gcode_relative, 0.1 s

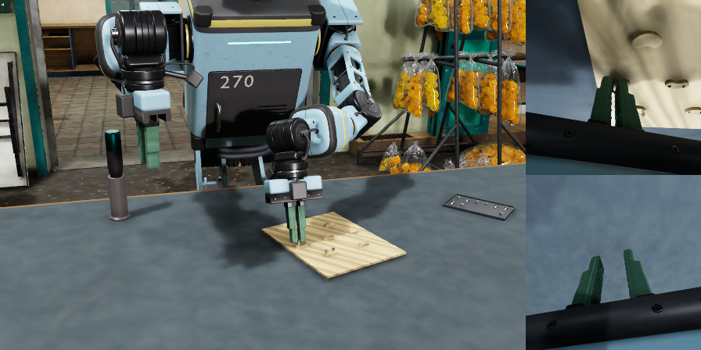R 681 -321 238, 1 0 -100, 96 27 1, 26. L 614 -31 29, 33 1 -95, -1 100 1, 6. Base. Camera 1589 -350 513, -92 23 -32, 24 97 0

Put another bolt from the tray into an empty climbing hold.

T2 G91 G1 X-0.5 Y0.0 Z-0.6 A0.0 B0.0 C0.0 S5.3
